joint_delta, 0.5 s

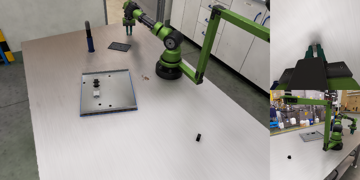R joints 60 69 -59 66 33 86 -30, 19 -548 16, 0 0 -100, -93 36 0, 18. Camera 634 802 752, -33 -66 -67, -90 44 0

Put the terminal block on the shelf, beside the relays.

R500500500500500500500490
